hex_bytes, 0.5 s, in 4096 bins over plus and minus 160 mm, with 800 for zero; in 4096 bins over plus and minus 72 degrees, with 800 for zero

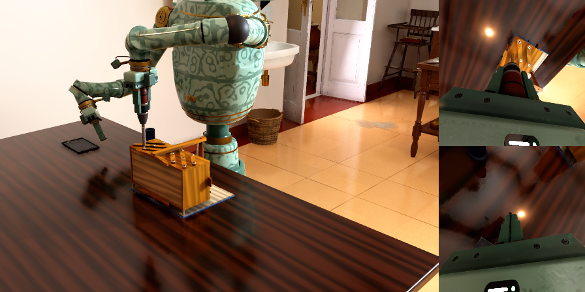R -458 687 1877, 43 83 -36, 4 -42 -91, 2. L -238 457 1528, 0 100 0, 51 0 86, 35. Base. Camera 757, 0 36 93, 100 -1 0

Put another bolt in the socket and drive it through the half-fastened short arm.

A26AAE9516F493C98EFFF8067F981B800800800C4C800800800
